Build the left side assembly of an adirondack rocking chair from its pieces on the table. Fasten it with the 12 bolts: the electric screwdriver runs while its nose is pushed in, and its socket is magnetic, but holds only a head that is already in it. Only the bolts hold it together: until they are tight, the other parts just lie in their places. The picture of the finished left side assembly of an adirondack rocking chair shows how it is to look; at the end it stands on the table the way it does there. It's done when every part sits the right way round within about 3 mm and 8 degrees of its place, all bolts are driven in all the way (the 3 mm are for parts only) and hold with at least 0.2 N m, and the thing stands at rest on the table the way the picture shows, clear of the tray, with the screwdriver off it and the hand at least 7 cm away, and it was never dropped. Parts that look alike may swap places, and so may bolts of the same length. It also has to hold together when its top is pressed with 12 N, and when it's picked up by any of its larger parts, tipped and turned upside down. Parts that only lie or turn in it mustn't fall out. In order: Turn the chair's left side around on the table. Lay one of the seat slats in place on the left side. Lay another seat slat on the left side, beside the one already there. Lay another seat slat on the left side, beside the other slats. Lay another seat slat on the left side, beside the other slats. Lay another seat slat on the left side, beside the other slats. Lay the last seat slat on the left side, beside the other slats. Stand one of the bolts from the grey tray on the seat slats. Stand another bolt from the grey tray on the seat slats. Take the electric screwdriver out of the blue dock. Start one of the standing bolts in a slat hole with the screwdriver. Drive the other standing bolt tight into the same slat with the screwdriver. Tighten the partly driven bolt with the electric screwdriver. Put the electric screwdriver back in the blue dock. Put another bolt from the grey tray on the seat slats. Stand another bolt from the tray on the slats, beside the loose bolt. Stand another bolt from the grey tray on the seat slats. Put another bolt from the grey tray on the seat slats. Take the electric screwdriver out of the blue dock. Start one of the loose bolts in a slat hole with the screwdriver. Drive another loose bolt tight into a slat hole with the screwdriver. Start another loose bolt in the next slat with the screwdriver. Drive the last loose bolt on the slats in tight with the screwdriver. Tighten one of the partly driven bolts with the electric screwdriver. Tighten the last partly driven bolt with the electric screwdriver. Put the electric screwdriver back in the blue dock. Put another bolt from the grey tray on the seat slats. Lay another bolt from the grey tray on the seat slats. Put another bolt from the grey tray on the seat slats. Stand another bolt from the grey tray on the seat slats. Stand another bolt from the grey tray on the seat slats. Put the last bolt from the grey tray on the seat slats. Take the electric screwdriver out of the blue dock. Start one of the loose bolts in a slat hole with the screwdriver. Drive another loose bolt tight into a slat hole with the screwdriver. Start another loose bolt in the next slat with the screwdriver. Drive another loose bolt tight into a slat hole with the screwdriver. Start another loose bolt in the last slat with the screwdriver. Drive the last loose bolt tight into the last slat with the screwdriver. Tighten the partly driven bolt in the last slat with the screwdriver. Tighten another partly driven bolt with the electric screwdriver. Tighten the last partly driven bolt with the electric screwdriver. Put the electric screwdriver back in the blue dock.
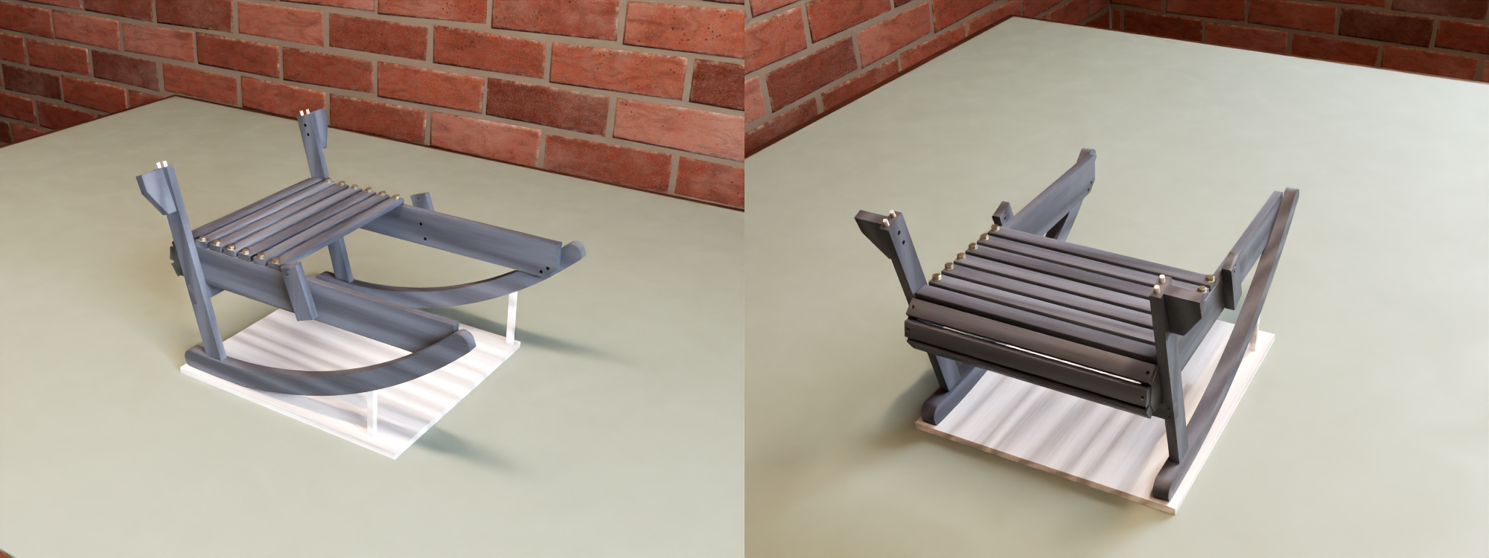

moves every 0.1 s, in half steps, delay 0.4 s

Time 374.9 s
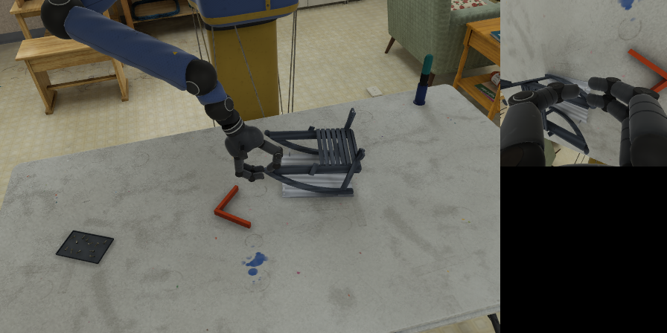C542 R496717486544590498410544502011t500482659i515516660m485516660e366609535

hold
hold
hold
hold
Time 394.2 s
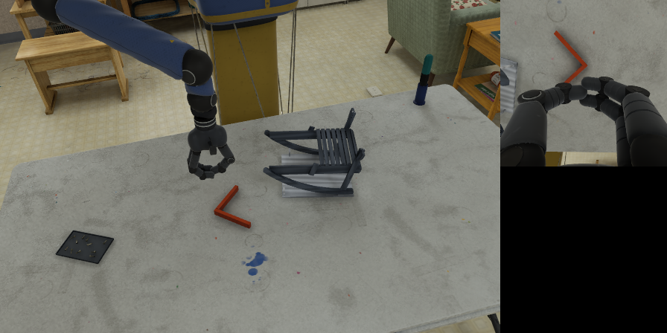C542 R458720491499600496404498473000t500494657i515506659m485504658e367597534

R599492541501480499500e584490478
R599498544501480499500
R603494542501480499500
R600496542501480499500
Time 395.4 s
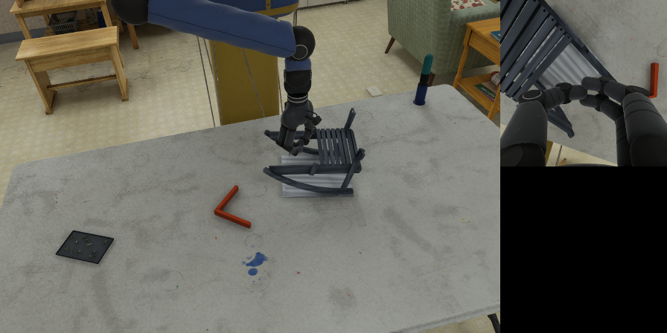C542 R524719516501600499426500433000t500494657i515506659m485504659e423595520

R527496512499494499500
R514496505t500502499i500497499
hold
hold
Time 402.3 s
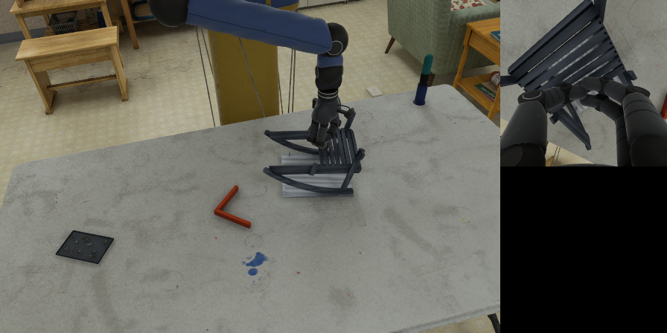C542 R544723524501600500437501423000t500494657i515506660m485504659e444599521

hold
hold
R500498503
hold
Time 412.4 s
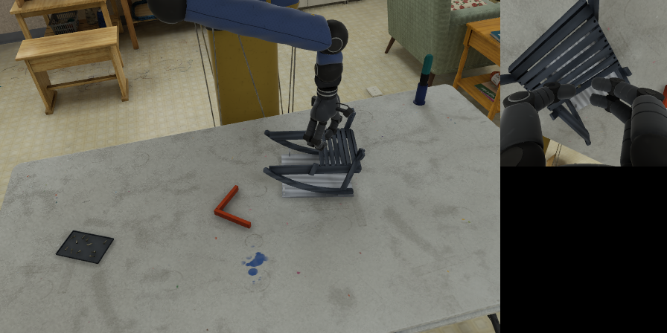C542 R542720523499600501434500425022t500477659i515521660m485521660e443596521

R416498470501536501500e421502499
R416498467501536501500
R417498466500536503500
R414502468500536503500
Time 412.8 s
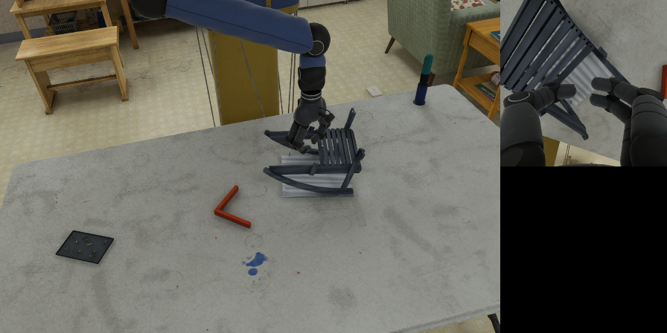C542 R529720519500600501421500439022t500477659i515521660m485521660e432592520

R414494466499536501500
R411496469499536501500
R413498473501536501500
R414498471501536501500t500496500i500504500m500504500
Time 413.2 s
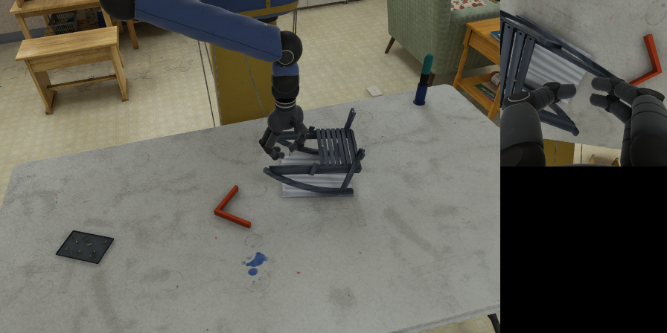C542 R510720511499600502407500463022t500477659i515521660m485521660e414592520

R416496467500538503500e428500518
R416496467499538501500
R416498470501536501500
R413496470501536501500i500501500
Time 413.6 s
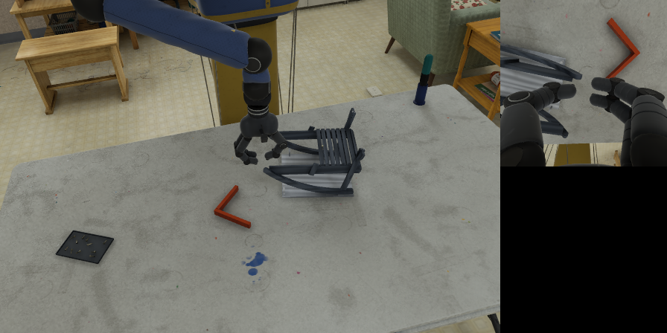C542 R490720504500600502401500490022t500477659i515521660m485522660e396593523

R411500471500536503500e436502524
R413498473499536501500
R414498474501536501500
R414494471501538501500e444500527
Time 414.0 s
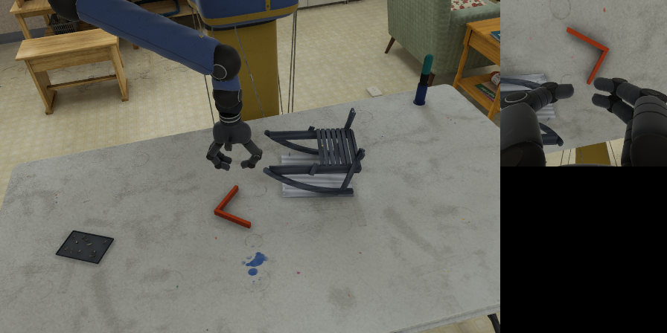C542 R471720497500600503402499518030t500473659i515525660m485525660e380593528

R417498471501536501500
R416498467499536501500
R414500466499538501500
R416508467501536501500e461508524
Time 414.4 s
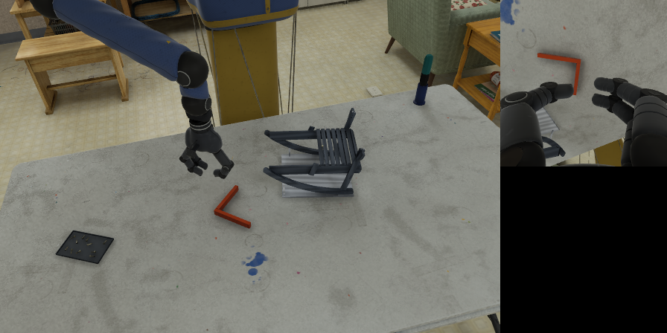C542 R451720491500600504410499545030t500473659i515526660m485525660e365594534

R416512470501536501500
R417516471500536500500
R419520473500538500500e471514522
R419532473500538500500
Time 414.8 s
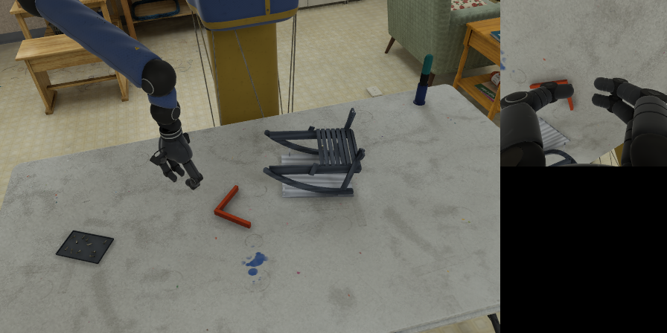C542 R434720484501600503424498565030t500473659i515526660m485525660e353594541

R420536471499536501500
R420540471499536501500
R421534470499536501500e492524512
R423534471500536500500
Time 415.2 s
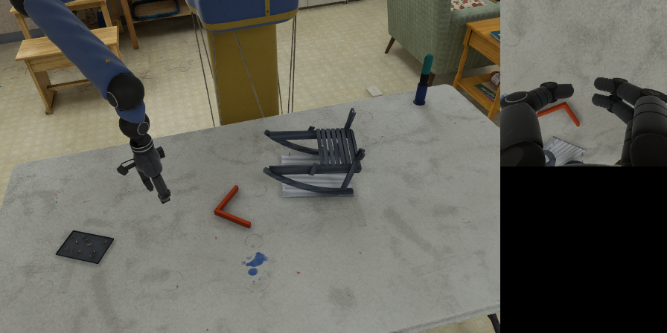C542 R413725477503600505448497586030t500473659i515526660m485525660e345597546

R420536471500538500500
R420540474499538501500
R419536473497536500500e502526507
R423534474497534500500
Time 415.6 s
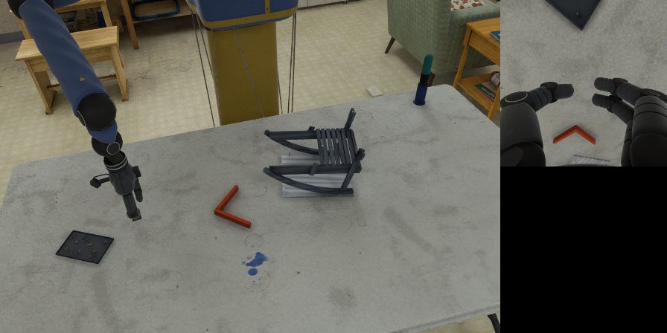C542 R397733471503600505470497595030t500473659i515526660m485525660e341602550

R427534475499534501500
R437534479499532501500
R449526482499526501500
R461518488499518501500
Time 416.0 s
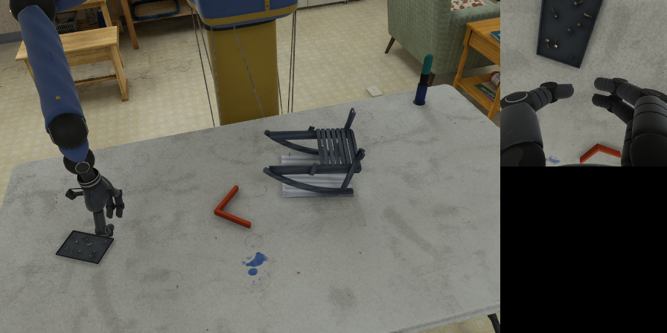C542 R376743464505600504502496600030t500473659i515526660m485525660e340607552

R476510494499512501500
R487502496497508500500
R497498500
hold
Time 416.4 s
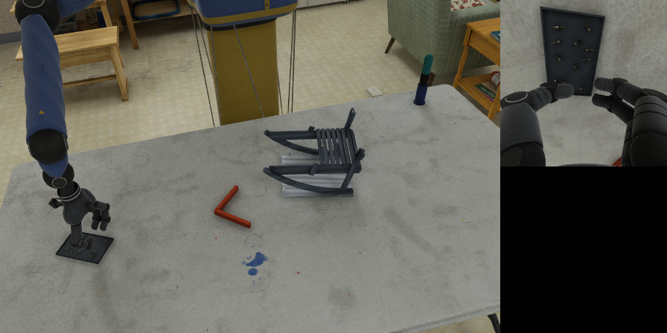C542 R363751459506600503523495597030t500473659i515526660m485525660e341612552

hold
hold
hold
hold
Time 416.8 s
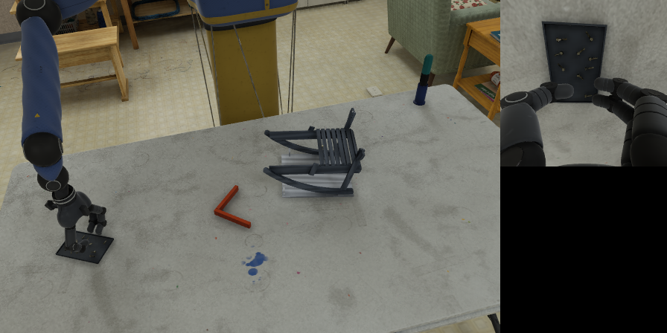C542 R360752458506600502528496596030t500473659i515526660m485525660e341614552

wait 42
R500498503501500501500t500508500i500493500m500492500
R500502503500502506500t500513500i500488500m500488500
R501508501497504509500t500508500i500492500m500493500
R503516500497506511500t500500499i500499499m500499499
R503518500497506511500t500501498i500498498m500498498
R503516500497506509500t500504497i500497498m500496498
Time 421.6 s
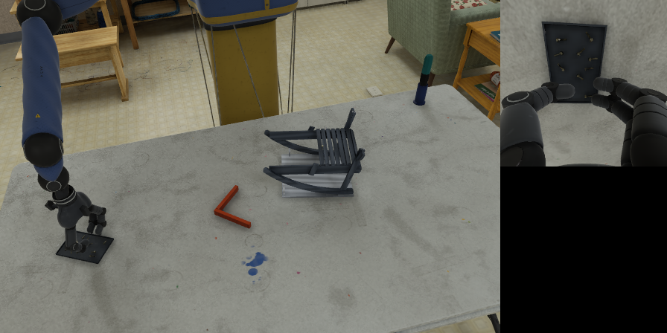C542 R360752458505600502528496596023t500477659i515522660m485522660e342614552

R499512501497504506500
R500506503t500504499i500497499m500496499
R500502503t500503500i500497500
R503502503m500498500
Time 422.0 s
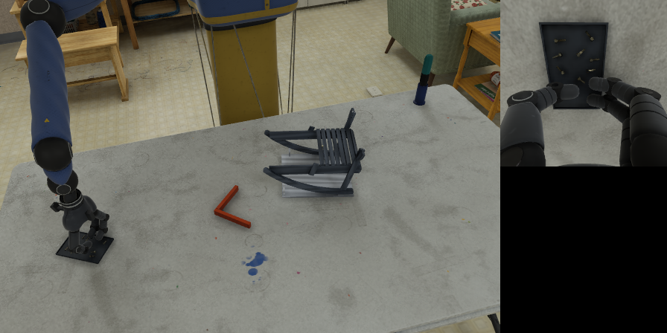C542 R360756457499600501532499595013t500481658i515517659m485517660e344616550

R503502503t500502500i500497500m500498500
Rt500502500m500497500
Rt500498502i500501502m500502502
hold
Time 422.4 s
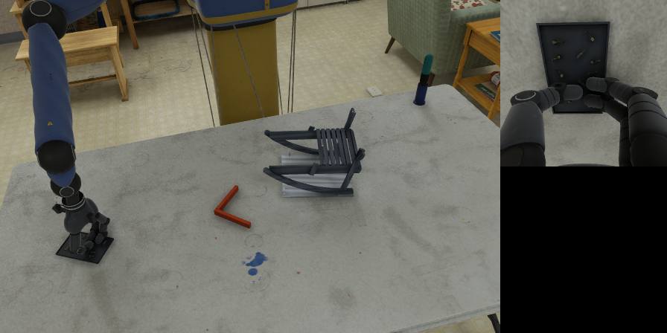C542 R360759457496600500534501594002t500487656i515513658m485512658e345617550

Rt500497502m500504503
Rm500504503
R502500504i500501501m500504503
Rt500499501i500502501m500504503
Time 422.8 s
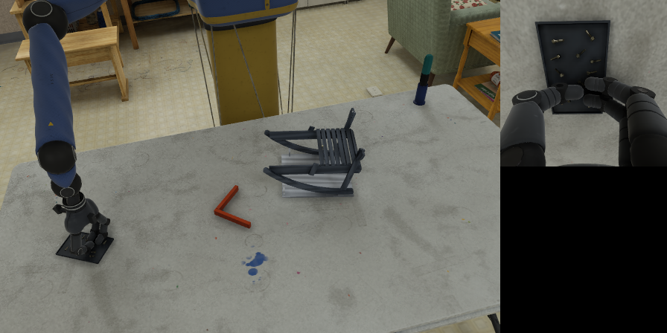C542 R360759457496600500533501594000t500489656i515511658m485510658e345617550

Rt500503501i500497500m500499502
R502502504t500504501i500495501m500497502
Rt500504500i500495500m500496501
Rt500500499i500499500m500500501
Rt500503499i500498499m500498500
Rt500505498i500497498m500497499
Rt500505498i500496498m500496499
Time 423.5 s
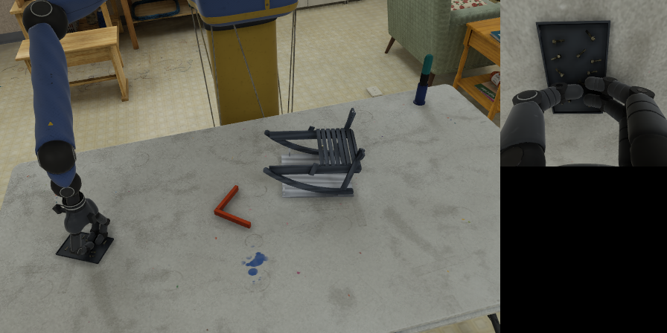C542 R360759457496600500534501594000t500489658i515510660m485510659e345617550

Rt500504498
Ri500496498m500497499
hold
Rt500503498i500497499
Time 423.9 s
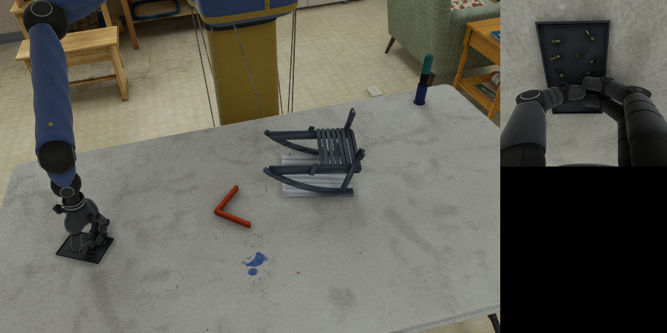C542 R360759457497600500533501594000t500493657i515507659m485507659e345617550

hold
Rt500502499i500499500m500498500
hold
Rt500503499m500497500
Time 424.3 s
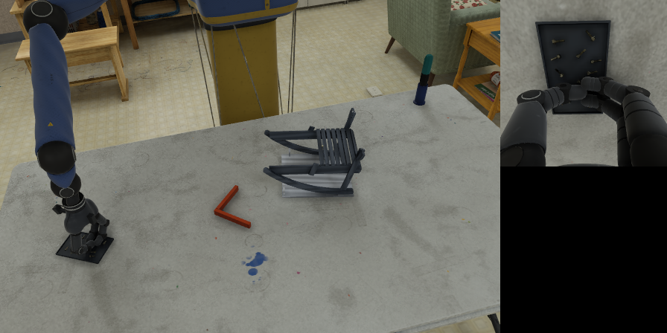C542 R360759457497600500534501594000t500494657i515505658m485506658e345617550

Ri500498499
hold
R503498503t500502499i500499500m500498500
R500494503
R502490504
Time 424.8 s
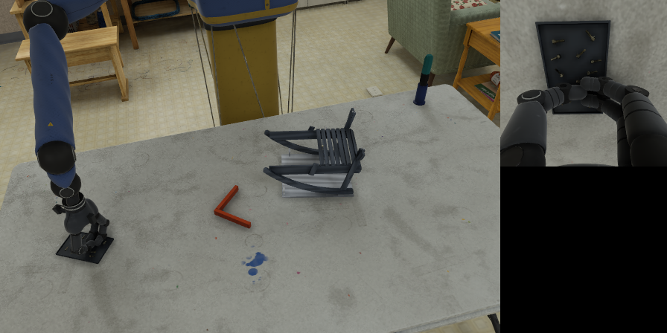C542 R360759457497600500534501594000t500494657i515504658m485506658e345617550

R502488504
R501486501t500501499
R500486503i500501500
R500488503
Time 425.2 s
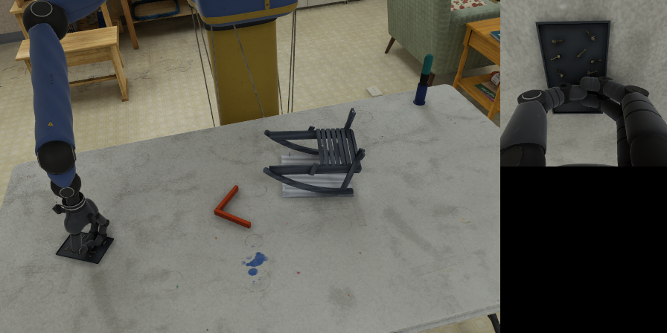C542 R360759457497600500534501594000t500494657i515504659m485506659e345617550

Ri500499500
R503496503t500502499
hold
Ri500500499
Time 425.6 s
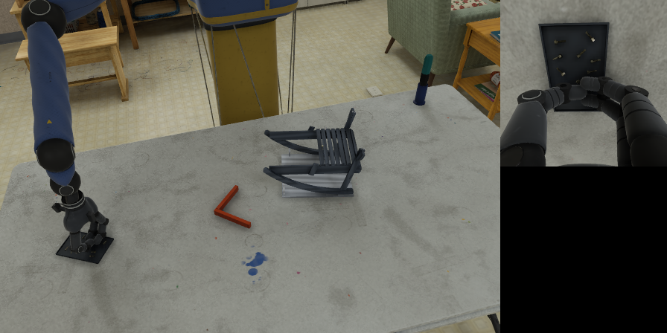C542 R360757457496600500533501594000t500494657i515504659m485506659e344616550

hold
hold
hold
R504494504t500503498i500498499m500497498
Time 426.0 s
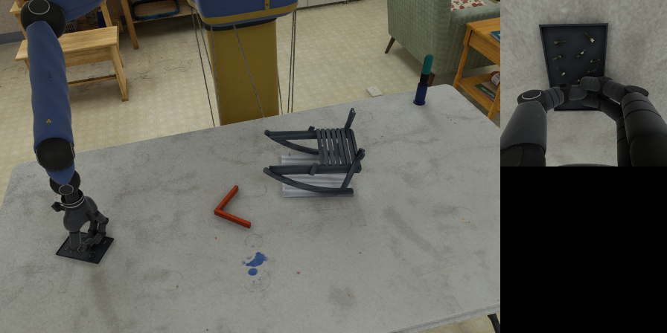C542 R360757457496600500533501594000t500494657i515504659m485506659e344616550

R513490507500498500500t500504498m500496498
R524484512500496500500
R539478517500494500500
R553472523500492500500t500502499m500497499
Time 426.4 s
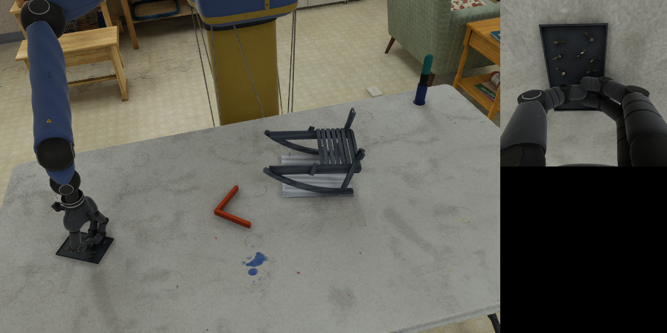C542 R360757457496600500533501594000t500494657i515504659m485506659e344616550

R567466528500490500500i500499500m500498499e505484494
R580460532501488499500
R587456533501488499500
R592458537501488501500t500501499m500498499
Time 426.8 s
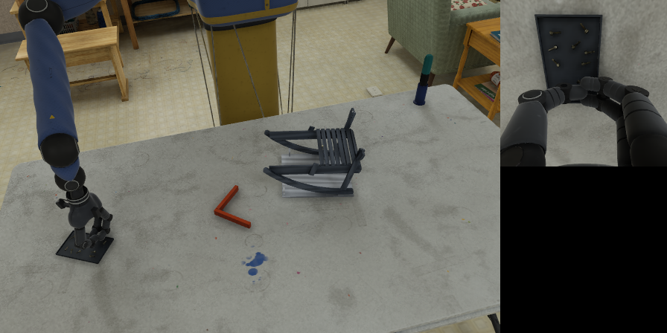C542 R364755459496600500532501595000t500494657i515504659m485506659e342614551

R593456536500486500500
R591456534501486499500
R589456534501488499500t500502499m500497499e519484482
R590456536501488499500
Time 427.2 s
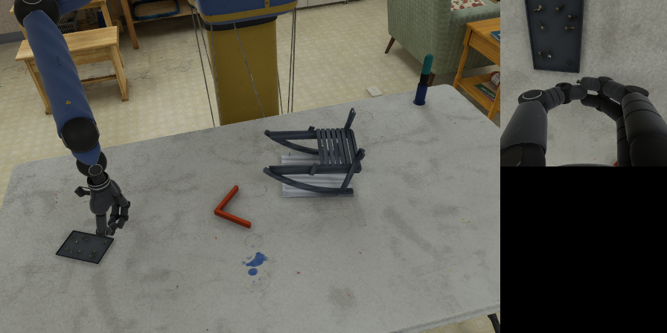C542 R382746465497600499523501597000t500494657i515504659m485506659e341610551

R592456540503486500500
R593456541503486500500m500498499
R594458537501486499500
R594462537501488499500e539490473
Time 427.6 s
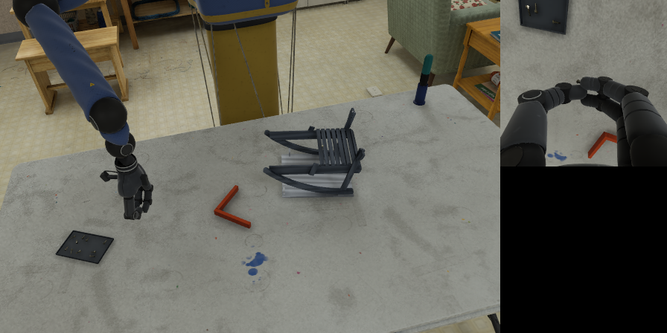C542 R402737472497600498513502599000t500494657i515504659m485506659e343606549

R597468537501488499500
R599476535501486499500e554488466
R597488537503486500500e563476463
R600492537500486500500
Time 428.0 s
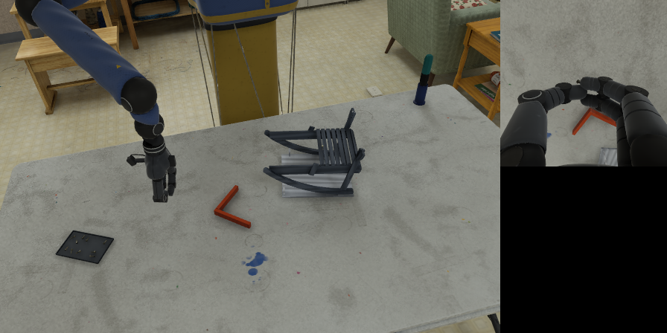C542 R419730479497600499504502600000t500494658i515504659m485506659e348603545

R602496538500488500500
R600498540501488499500e567508470
R600496540501486499500
R597496540501486499500
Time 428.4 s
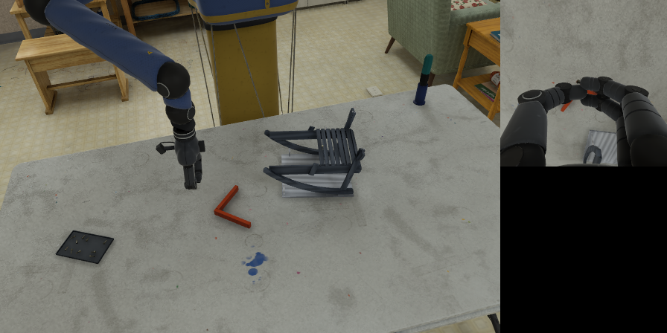C542 R441724486498600499494501600000t500494658i515504659m485506659e359599538

R594498540501488499500e574496474
R594498540500488500500e584474472
R596496538500486500500t500501499
R599496541501486499500e582500481
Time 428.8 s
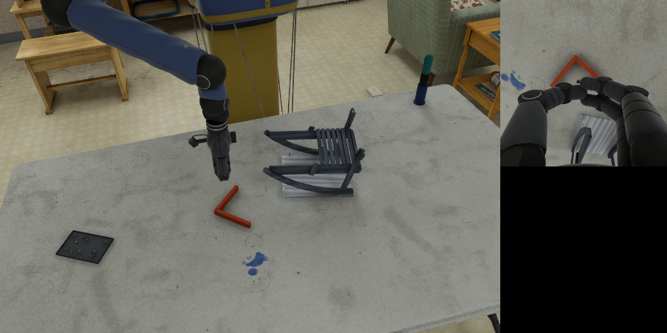C542 R466724494498600499483501598000t500494658i515504659m485506659e374599531

R597498540500486497500
R599496538499486499500t500502499
R597498540500488500500
R602496541500488500500
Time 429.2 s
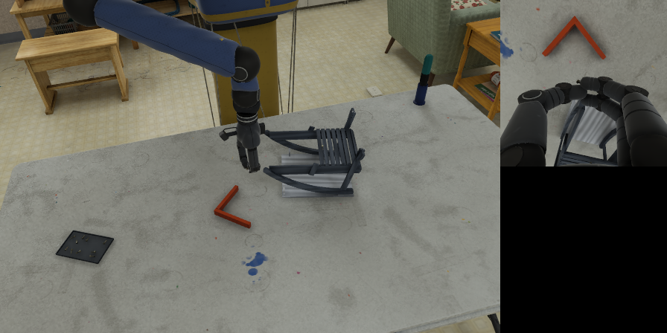C542 R487724502498600499473500596000t500494658i515504659m485506659e392597525

R600496542500486500500e592504493
R599494541499486499500
R596494538500488497500
R597492537501488499500
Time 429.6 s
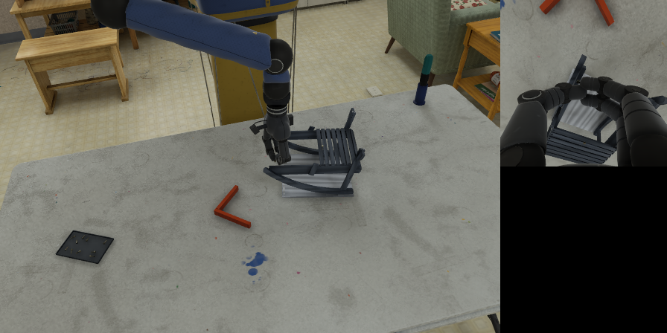C542 R506724509499600499464501593000t500494658i515504659m485506659e410598521

R594498540500486500500
R596498538499486499500
R593500538499488499500e591504514
R584500536500488500500
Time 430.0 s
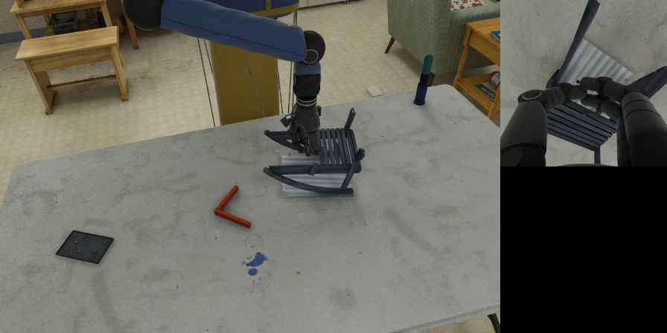C542 R530723518500600499454501589000t500494658i515504659m485506659e430599520

R573498531500490500500
R557498524499494499500
R540496516499496499500
R524498509
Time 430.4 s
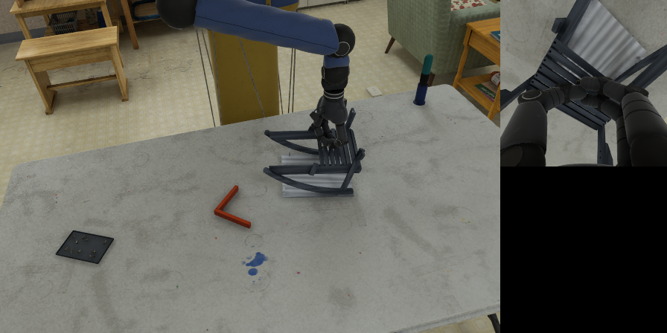C542 R551723525500600499446501584000t500494658i515504659m485506659e451600522

hold
hold
hold
R500496503500498500500
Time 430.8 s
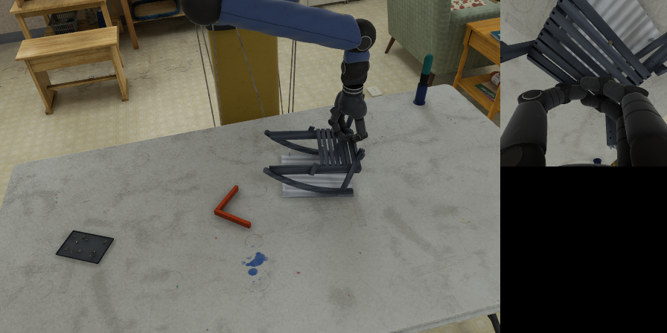C542 R564723530500600499441500581000t500494658i515504659m485506659e463601525

hold
R503498503
hold
hold
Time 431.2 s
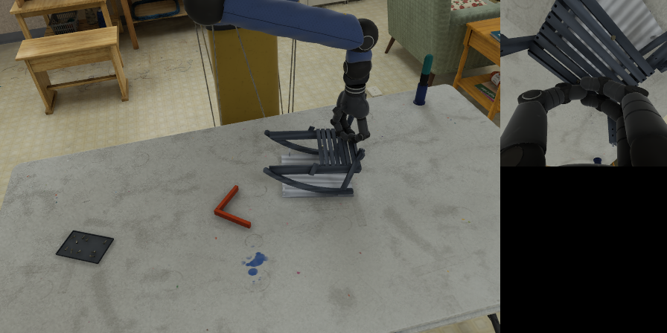C542 R565724530500600499441501581000t500494658i515504659m485506659e464601525

hold
hold
hold
hold
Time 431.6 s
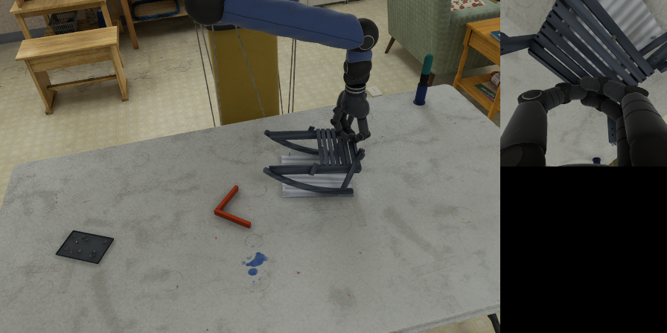C542 R565723530500600499440501580000t500494658i515504659m485506659e464601525

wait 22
R501500501
R501502501
R501506501500502500500
R501510501
R501508501
R503506503
hold
R502502504
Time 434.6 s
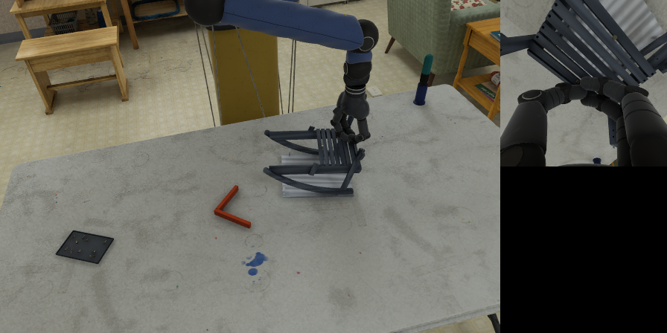C542 R565724530500600499441500581000t500494658i515504659m485506659e464601525

hold
hold
R501498501
hold
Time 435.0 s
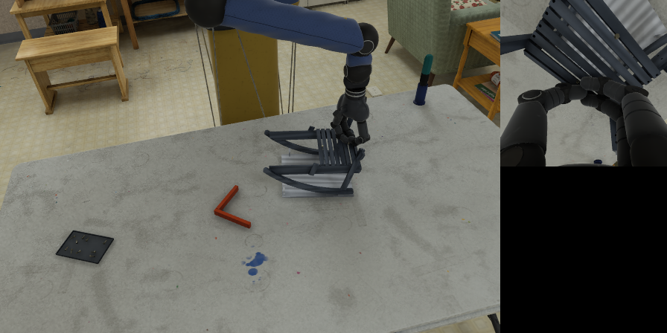C542 R565726530500600499441500581000t500494658i515504659m485506659e465603526

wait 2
Rt500501500i500501500
Rm500499500
Rt500499500
Ri500501500m500499500
Rm500500499
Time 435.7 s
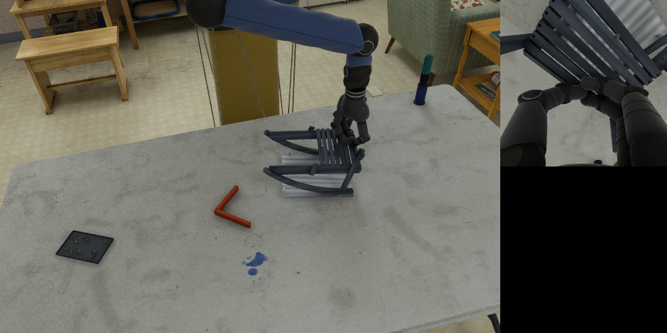C542 R565727530500600499441501581000t500494658i515504659m485506659e465603526

Rt500497500i500504501m500503500
Rt500494501i500507501m500506501
Rt500493501i500507501m500507501
Ri500505500
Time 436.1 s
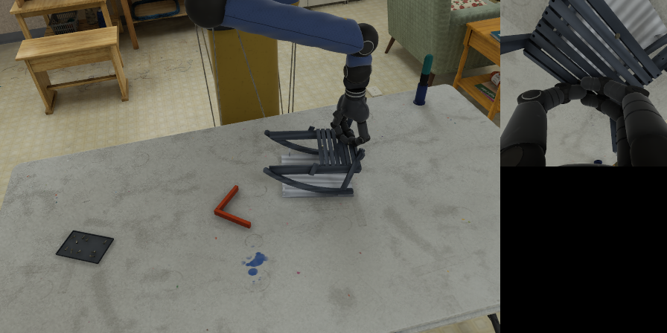C542 R565727530500600499441501581000t500493658i515505659m485506660e465603526

Rm500503500
hold
hold
hold
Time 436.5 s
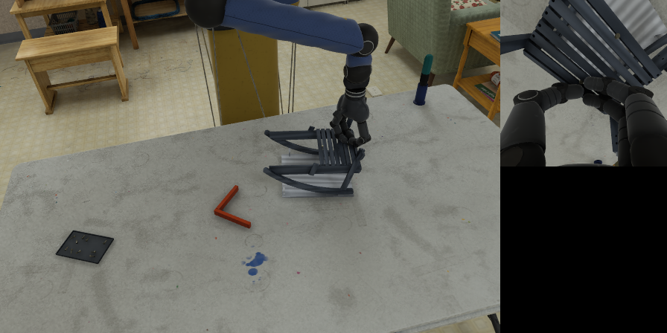C542 R565727530500600499441501581001t500487659i515511660m485511660e465603526

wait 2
R500494503
R500490503
R501484501
R501480501
R503476503e506474500
